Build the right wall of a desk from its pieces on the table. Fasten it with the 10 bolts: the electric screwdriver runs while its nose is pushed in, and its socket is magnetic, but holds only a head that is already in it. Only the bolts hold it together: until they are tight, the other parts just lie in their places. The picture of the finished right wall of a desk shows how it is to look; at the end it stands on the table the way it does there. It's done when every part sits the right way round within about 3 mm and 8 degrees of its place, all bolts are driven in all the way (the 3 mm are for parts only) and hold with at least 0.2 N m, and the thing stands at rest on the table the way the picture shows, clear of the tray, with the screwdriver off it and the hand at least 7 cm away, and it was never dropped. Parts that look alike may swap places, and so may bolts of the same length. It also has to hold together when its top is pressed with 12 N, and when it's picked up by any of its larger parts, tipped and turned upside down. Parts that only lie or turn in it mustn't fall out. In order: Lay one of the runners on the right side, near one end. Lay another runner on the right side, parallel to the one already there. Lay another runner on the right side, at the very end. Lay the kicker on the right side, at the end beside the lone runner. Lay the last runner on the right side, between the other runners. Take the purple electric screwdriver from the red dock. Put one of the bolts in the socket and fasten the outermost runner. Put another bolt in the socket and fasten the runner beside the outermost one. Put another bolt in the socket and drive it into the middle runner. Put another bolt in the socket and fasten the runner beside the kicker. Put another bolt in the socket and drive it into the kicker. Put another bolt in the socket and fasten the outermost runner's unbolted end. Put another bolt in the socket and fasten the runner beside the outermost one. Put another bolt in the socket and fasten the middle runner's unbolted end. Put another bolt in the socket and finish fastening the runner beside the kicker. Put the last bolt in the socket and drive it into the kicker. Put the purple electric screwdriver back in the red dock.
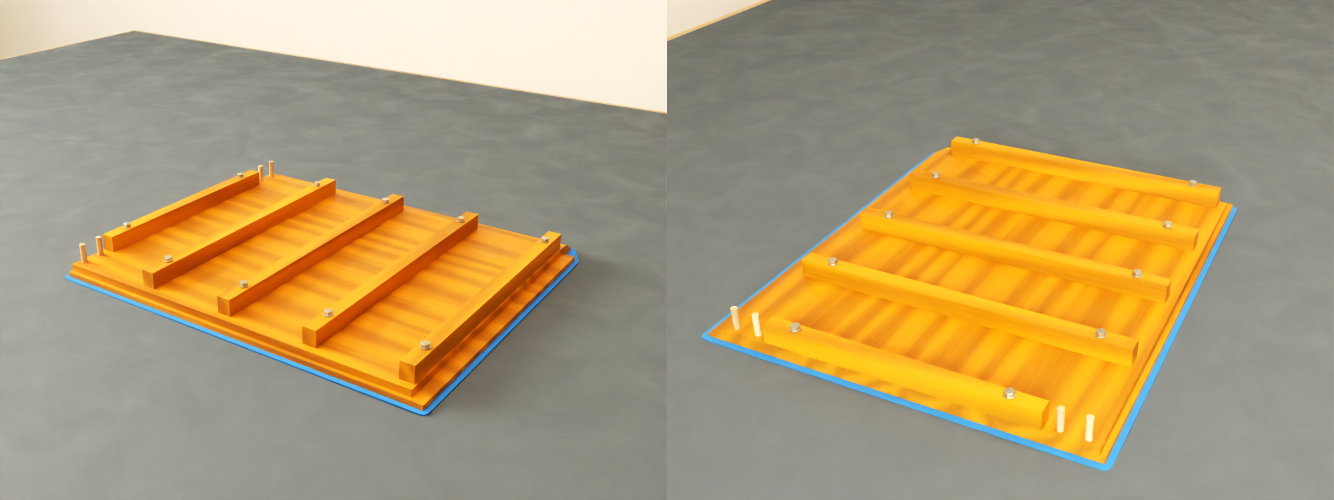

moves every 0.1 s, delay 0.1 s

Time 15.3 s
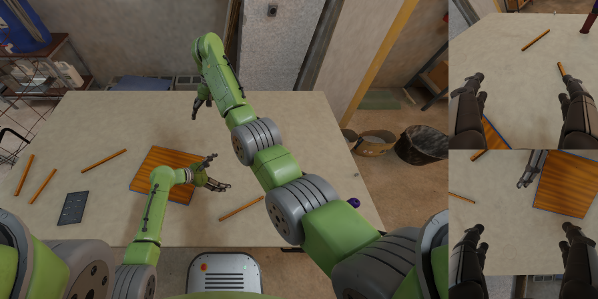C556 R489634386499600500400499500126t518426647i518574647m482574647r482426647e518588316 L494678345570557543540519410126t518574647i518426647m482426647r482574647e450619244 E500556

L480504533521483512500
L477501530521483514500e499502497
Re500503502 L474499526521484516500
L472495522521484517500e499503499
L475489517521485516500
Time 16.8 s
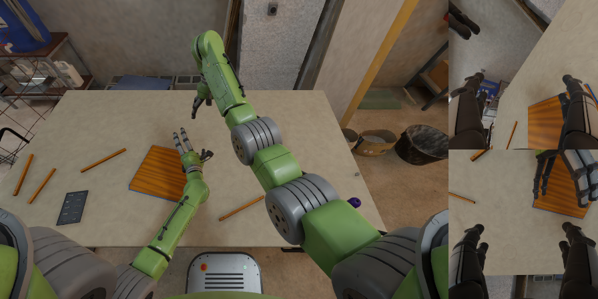C556 R489632386499600500400499500126t518426647i518574647m482574647r482426647e518588317 L462662369475523594551586492126t518574647i518426647m482426647r482574647e448622242 E500556

L462507476492471490500
L465509473493471487500
L468511471494469483500
L472513471495466478500
L477513473499463473500
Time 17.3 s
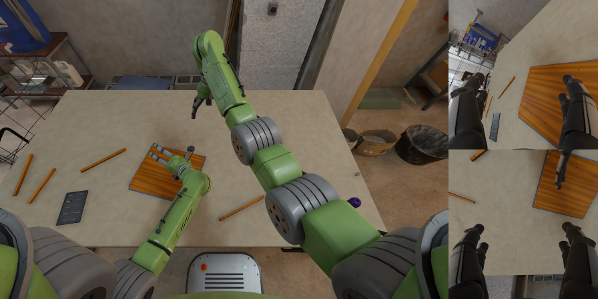C556 R489632386499600500400499500126t518426647i518574647m482574647r482426647e518588317 L441667356441545567568573511126t518574647i518426647m482426647r482574647e449618245 E500556

L482513475502461470500
L489511478504459469500
L496509481505459469500e503502517
Re500497500 L502505485505461471500
L506502488504463473500e500501516
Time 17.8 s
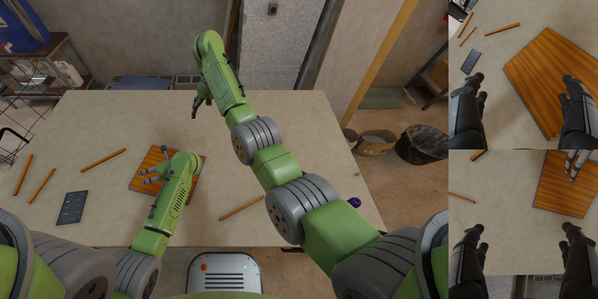C556 R489632386499600500400499500126t518426647i518574647m482574647r482426647e518587317 L432675342442577526571532562126t518574647i518426647m482426647r482574647e451617251 E500556

L510497492503466475500
L512496494502470477500
L513492497502474480500
L512492498501477482500
L511491500500480484500
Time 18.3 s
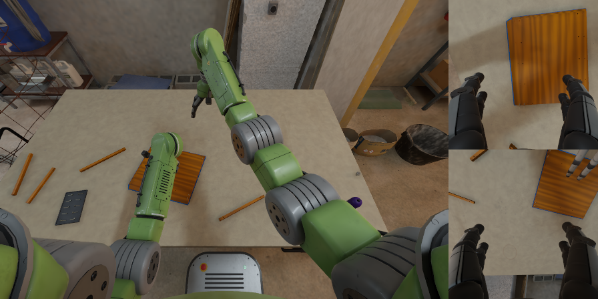C556 R489631385499600500400499500126t518426647i518574647m482574647r482426647e518586316 L438674337472596505532505594126t518574647i518426647m482426647r482574647e450616256 E500556

L510491500500484486500
L509491500500487489500
L508492500500490491500e498502507
L506494500499493494500
L504496500499495496500
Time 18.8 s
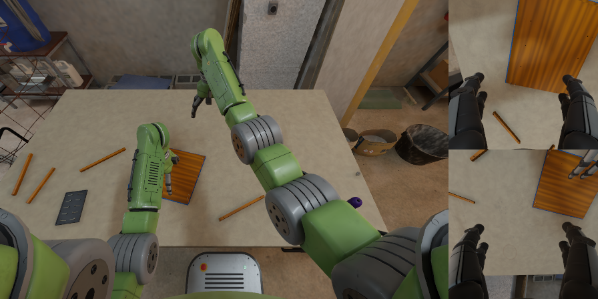C556 R489631385499600500400499500126t518426647i518574647m482574647r482426647e518586316 L443670338494600500505500600126t518574647i518426647m482426647r482574647e449615259 E500556

hold
L501499498
hold
hold
hold
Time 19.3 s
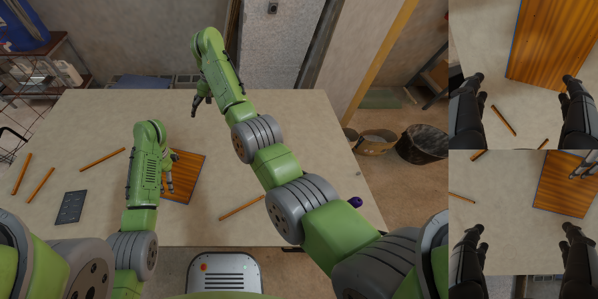C556 R489630385499600500400499500126t518426647i518574647m482574647r482426647e518586316 L444669338498600499501501600126t518574647i518426647m482426647r482574647e449614260 E500556

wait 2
R501500499 L501501499
R501506499 L501506499
R501514498e500515501 L501514499e500516501
R501522498e500524501 L501521499e500525501
R501526498e500528501 L501526499e500529501
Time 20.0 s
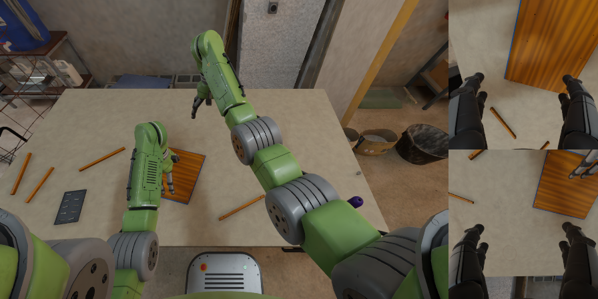C556 R489632386499600500400499500126t518426647i518574647m482574647r482426647e518586317 L444671338498600499501501600126t518574647i518426647m482426647r482574647e449614260 E500556

R501524499e500526501 L501525500e500527501
R501522499 L501522499e500523501
R501515498 L500515499
hold
hold
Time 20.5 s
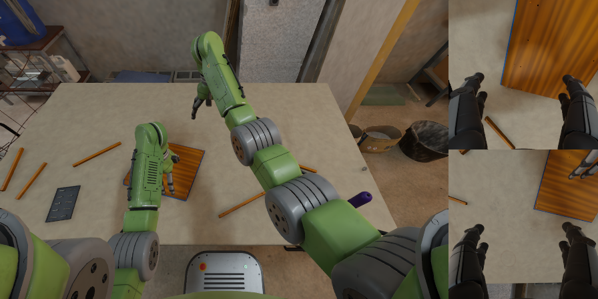C556 R489633385499600500400499500126t518426647i518574647m482574647r482426647e518589316 L444672338498600499501501600126t518574647i518426647m482426647r482574647e449617260 E500556

hold
R502500499
hold
hold
hold
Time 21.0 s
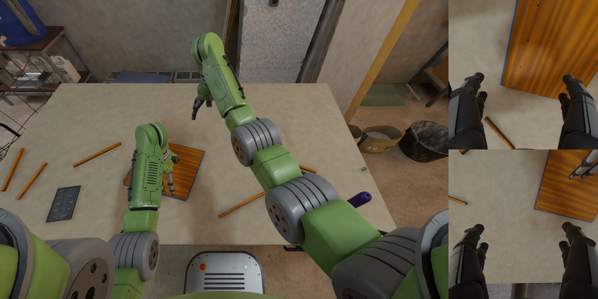C556 R489634386499600500400499500126t518426647i518574647m482574647r482426647e518589317 L444672338498600499501501600126t518574647i518426647m482426647r482574647e449617260 E500556

hold
hold
hold
hold
hold
hold
hold
hold
hold
hold
hold
hold
L501499499
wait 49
R507503494500497500500t500503500i500497500m500497500r500503500
R518510488500492500500t500508503i500488504m500488504r500512504
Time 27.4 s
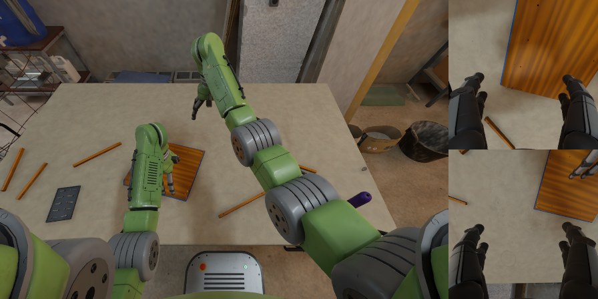C556 R489634385499600500400499499126t518426647i518574647m482574647r482426647e518589317 L444672338498600499501501600126t518574647i518426647m482426647r482574647e449617260 E500556

R529518482500487500500t500517505i500474506m500474506r500526506
R536522479500484500500t500528504i500458504m500458504r500542504
R541525479500483500500
R542526480499483500500t500522499i500467496m500467496r500533496
R542525480499483500500t500510498i500487496m500487496r500513496
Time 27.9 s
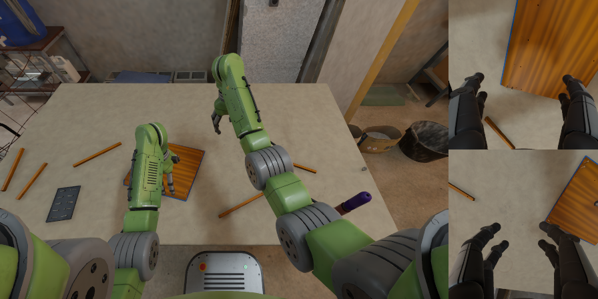C556 R505644377499600501403499474060t518456652i518532652m482532652r482468652e527603307 L444672338498600499501501600126t518574647i518426647m482426647r482574647e449617260 E500556

R542524479499483499500t500517493i500484490m500484490r500516490
R540524478500483499500t500513493i500492492m500492492r500508492
R538525478500483499500t500485497i500529499m500529499r500471499
R538524479499483500500t500485500i500526503m500526503r500474503
R541523480499483500500t500496497i500508487m500508487r500492487
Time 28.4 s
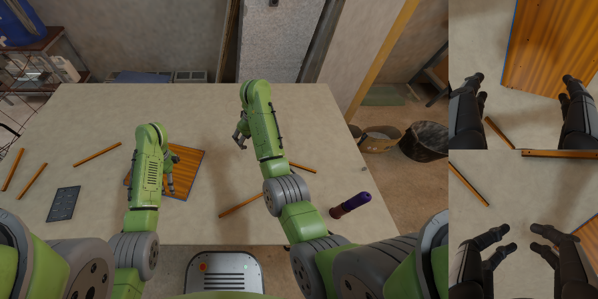C556 R526657367499600500416499446049t518464646i518528646m482528646r482472646e538615294 L444672338498600499501501600126t518574647i518426647m482426647r482574647e449617260 E500556

R542523479499483500500t500505499i500498498m500498498r500502498
R540523477500483499500t500516496i500482496m500482496r500518496
R539522477500483499500t500517492i500483496m500483496r500517496
R539523479500483499500t500522488i500472487m500472487r500528487
R539524480500483499500t500509494i500487493m500487493r500513493
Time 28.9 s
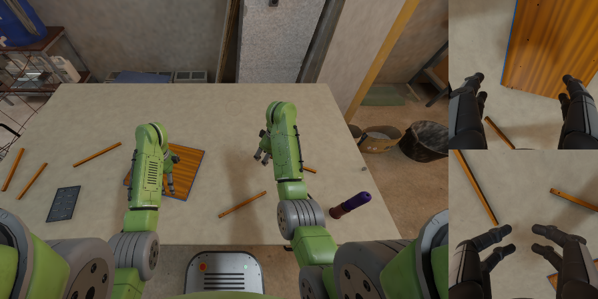C556 R546669356498600499437498423024t518478639i518518638m482518638r482482638e547623281 L444672338498600499501501600126t518574647i518426647m482426647r482574647e449617261 E500556

R538524479500483500500t500487500i500513495m500513495r500487495
R538523478500485500500t500492496i500516499m500516499r500484499
R538521479500487499500t500495495
R539519480500491499500t500495502i500500498m500500498r500500498
R539516482500495499500t500496505i500489494m500489494r500511494
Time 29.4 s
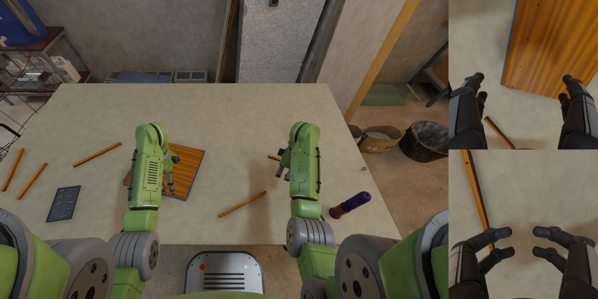C556 R566681346499600499460499408030t518476631i518523631m482523631r482477631e552628270 L444672338498600499501501600126t518574647i518426647m482426647r482574647e449617261 E500556

R536514483t500498502i500501500m500501500r500499500
R530510484t500505495
R520505489
R509501495m500503501
hold
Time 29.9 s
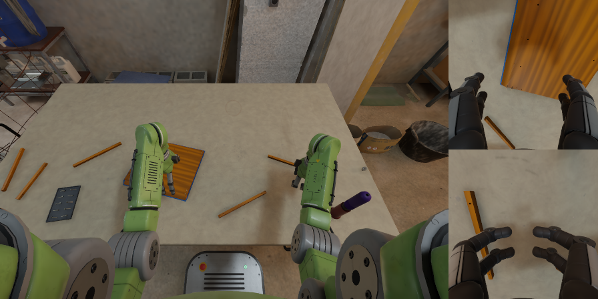C556 R581687339499600499462499407030t518476631i518522630m482522630r482478630e555630266 L444672338498600499501501600126t518574647i518426647m482426647r482574647e449617261 E500556

R499499499
hold
hold
hold
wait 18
R503501505
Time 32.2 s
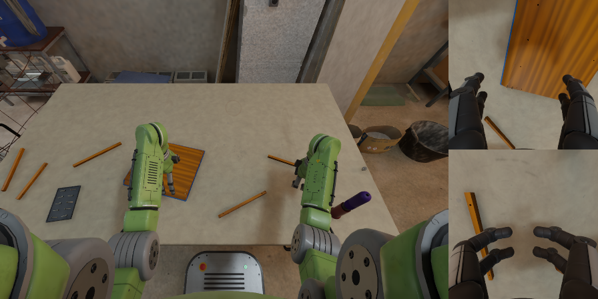C556 R581687339499600499462499407030t518477631i518523630m482523630r482477631e555630265 L444672338498600499501501600126t518574647i518426647m482426647r482574647e449617261 E500556

R509503516
R515505528
R519505538
R519507540
R517511536
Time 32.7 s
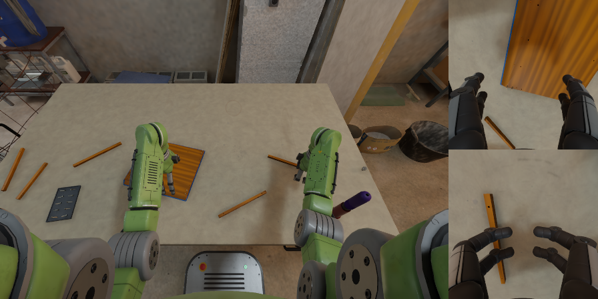C556 R587689350499600498462498407030t518477631i518523630m482523630r482477631e560628277 L444672338498600499501501600126t518574647i518426647m482426647r482574647e449617261 E500556

R512515525
R506518512
R502516502
hold
R500502498
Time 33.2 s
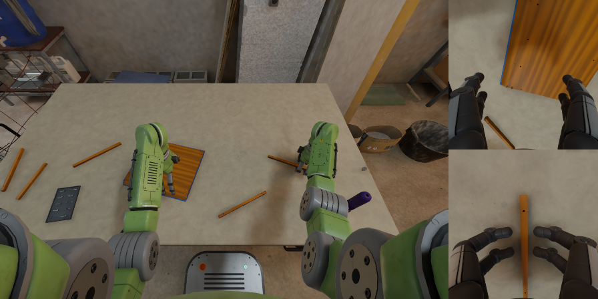C556 R592697361499600498462498407031t518477631i518523630m482523630r482477631e564625288 L444672338498600499501501600126t518574647i518426647m482426647r482574647e449617260 E500556

hold
hold
hold
hold
hold
R499501499
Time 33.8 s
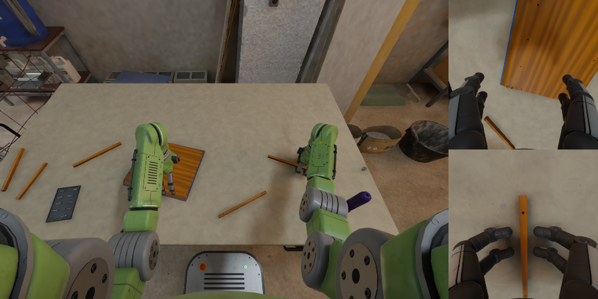C556 R592698361499600499462499407031t518477631i518523630m482523630r482477631e564626288 L444672338498600499501501600126t518574647i518426647m482426647r482574647e449617261 E500556

R499503499
R499503499
R500502499
R500501499
Rt500504500i500497500m500497500r500503500
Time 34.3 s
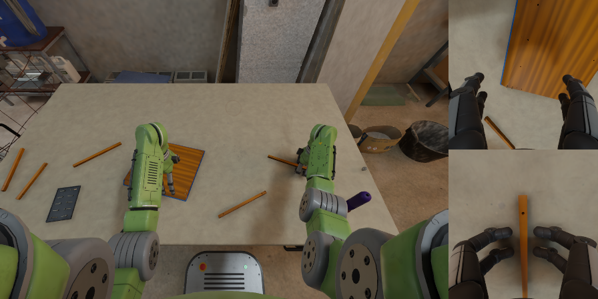C556 R592699361499600499462499407030t518477631i518523630m482523630r482477630e564626288 L444672338498600499501501600126t518574647i518426647m482426647r482574647e449617261 E500556

Rt500506500i500495500m500495500r500505500
hold
Ri500495500m500495500r500505500
Rt500502500i500495500m500495500r500505500
Ri500495500m500495500r500505500
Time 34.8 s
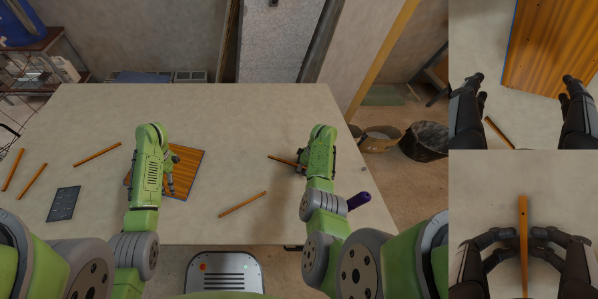C556 R592699361499600499462499407019t518483630i518517630m482517630r482483630e564626288 L444672338498600499501501600126t518574647i518426647m482426647r482574647e449617261 E500556

Rt500503500i500495500m500495500r500505500
Rt500503500i500495500m500495500r500505500
Rt500503500i500495500m500495500r500505500
Rt500503500i500495500m500499500r500499500
Rt500501500i500501500m500501500r500499500
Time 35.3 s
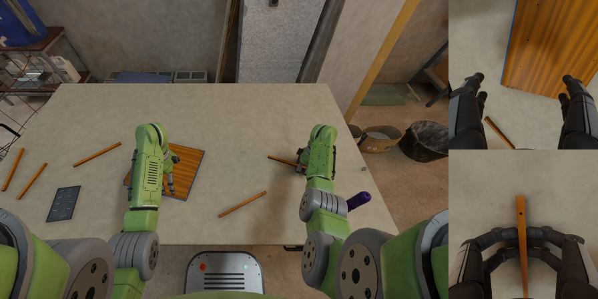C556 R592699361499600499462499407009t518486630i518511631m482512631r482488631e564626288 L444672338498600499501501600126t518574647i518426647m482426647r482574647e449617261 E500556

Rt500501499i500497498m500496498r500504498
Rt500504497i500493495m500491495r500509495
Rt500506497i500489494m500488494r500512494
Ri500491495m500490495
hold
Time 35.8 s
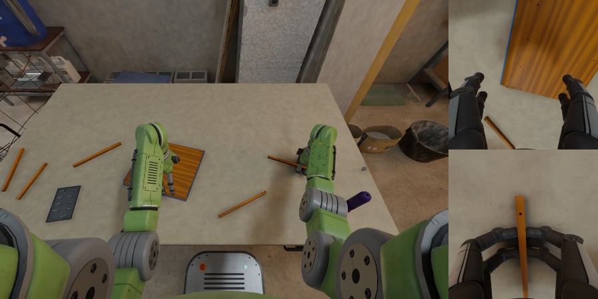C556 R592699360499600499462499407006t518488630i518510630m482510630r482488630e564626288 L444672338498600499501501600126t518574647i518426647m482426647r482574647e449617261 E500556

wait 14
Rt500505497
hold
hold
hold
hold
hold
hold
hold
hold
R499494499 L500498499
R499482498 L500494499
R494469498500503500500 L501491499
R486461499500510500500 L501493498501500499500
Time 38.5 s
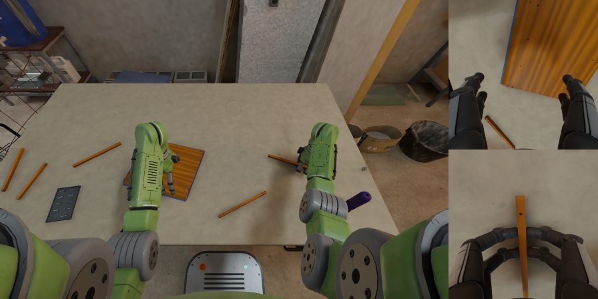C556 R592695360499600499462499408006t518488630i518510630m482511630r482489630e564626287 L444671338498600499501501600126t518574647i518426647m482426647r482574647e449617260 E500556

R474464501500519500500 L500496498
R461474505499529500500
R453483506499536501500
R449486507500538501500
R448487506500538501500
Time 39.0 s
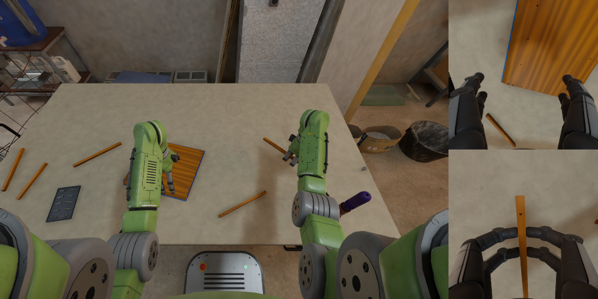C556 R575681362499600500424499435006t518488629i518510630m482511630r482489630e558625286 L445669338498600500501500600126t518574647i518426647m482426647r482574647e449616260 E500556

R448487505499539501500m500490494
R449487504500539501500
R449487504500538501500
R452488505500536501500
R459489504500531501500
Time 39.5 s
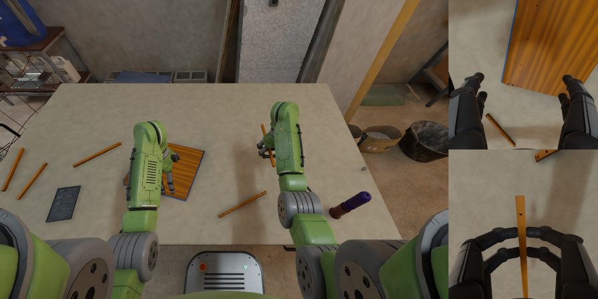C556 R548674364499600500400499498006t518488629i518510630m482510630r482489630e549626288 L445669338498600500501500600126t518574647i518426647m482426647r482574647e449616260 E500556

R471491502500522500500
R485495500500511501500
hold
L501499499
R502499499500500500500i500492496
